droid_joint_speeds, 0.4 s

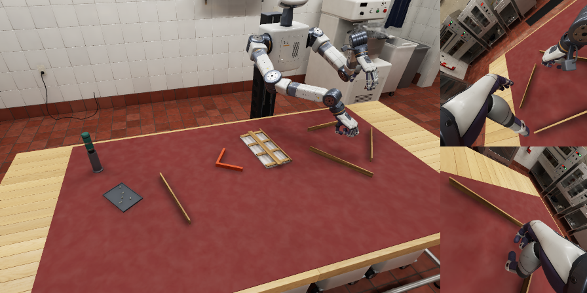R joints 70 13 -62 47 66 -56 -9, 755 -78 78, 0 0 -100, 82 58 0, 11, tips 17 28 106, 17 66 108, 7 43 74, -9 40 66, -21 39 60. L joints 63 10 -30 97 23 -113 34, 617 95 276, 0 0 -100, -100 0 0, 96, tips 15 12 123, 21 -106 124, 4 -106 125, -13 -107 122, -28 -104 102. Torso joints 630. Base. Camera 1512 -1104 833, -74 33 -59, 41 91 0

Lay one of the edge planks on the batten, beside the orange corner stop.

[-0.01, 0.02, 0.01, 0.03, 0.01, 0.00, 0.00, 0.88, 0.000, 0.000, 0.000, 0.000, 0.000, 0.000, 0.000, 0.000, 0.000, 0.000, 0.000, 0.000, 0.000, 0.000, 0.000, 0.01, -0.02, -0.02, 0.00, -0.01, -0.01, 0.01, 0.00, 0.000, 0.000, 0.000, 0.000, 0.000, 0.000, 0.000, 0.000, 0.000, 0.000, 0.000, 0.000, 0.000, 0.000, 0.000, 0.000, 0.033, 0.220, 0.241]
